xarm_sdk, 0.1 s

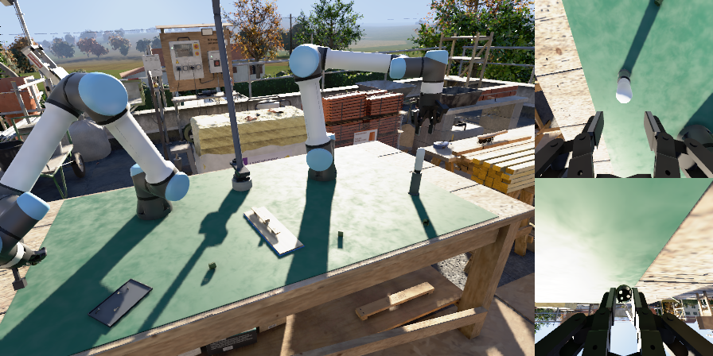R 327 -797 62, -71 -6 -70, 9 -100 -1, 19. L 411 687 300, 1 1 -100, -17 -98 -1, 51. Camera 1313 -317 676, -85 29 -43, 35 94 -5
right.set_servo_cartesian([327.4, -797.3, 62.0, -179.6, 45.5, 5.7])
right.set_gripper_position(192)
left.set_servo_cartesian([410.7, 687.2, 299.7, -179.5, -0.4, -10.0])
left.set_gripper_position(504)

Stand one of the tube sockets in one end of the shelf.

right.set_servo_cartesian([327.5, -797.2, 71.4, -179.5, 45.6, 5.7])
right.set_gripper_position(0)
